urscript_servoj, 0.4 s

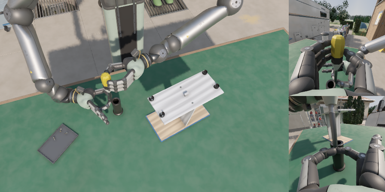R joints -4 43 -27 72 -37 56 97, 433 -217 852, 46 89 2, 89 -46 -1, 0, tips 0 -9 128, 23 92 138, 0 4 130, -23 92 138. L joints 41 24 -96 98 20 6 132, 431 -209 1006, 30 -95 2, -95 -30 -1, 27, tips 0 24 145, 23 -21 146, 0 -20 146, -23 -20 147. Torso joints 841. Base. Camera 863 -233 1634, -46 18 -87, 33 94 2
servoj([-0.0700, 0.7509, -0.4628, 1.2485, -0.6492, 0.9722, 1.6910]) # right
rq_move(255) # right
set_thumb([0.000, -0.009, 0.128]) # right
set_index([0.023, 0.092, 0.138]) # right
set_middle([0.000, 0.004, 0.130]) # right
set_ring([-0.023, 0.092, 0.138]) # right
servoj([0.7185, 0.4165, -1.6800, 1.7046, 0.3516, 0.1015, 2.3079]) # left
rq_move(201) # left
set_thumb([0.000, 0.024, 0.145]) # left
set_index([0.023, -0.021, 0.146]) # left
set_middle([0.000, -0.020, 0.146]) # left
set_ring([-0.023, -0.020, 0.147]) # left
set_torso([0.841])
set_base([0.000, 0.000, 0.0000])

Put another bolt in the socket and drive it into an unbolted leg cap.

servoj([-0.0687, 0.7492, -0.4628, 1.2498, -0.6495, 0.9711, 1.6920]) # right
set_thumb([0.000, -0.006, 0.126]) # right
set_index([0.023, 0.094, 0.136]) # right
set_middle([0.000, 0.001, 0.129]) # right
set_ring([-0.023, 0.094, 0.136]) # right
servoj([0.7234, 0.4193, -1.6780, 1.7158, 0.3430, 0.0862, 2.3059]) # left
rq_move(231) # left
set_thumb([0.000, 0.000, 0.135]) # left
set_index([0.023, -0.007, 0.142]) # left
set_middle([0.000, -0.007, 0.142]) # left
set_ring([-0.023, -0.007, 0.143]) # left
set_base([0.000, 0.000, 0.0001])
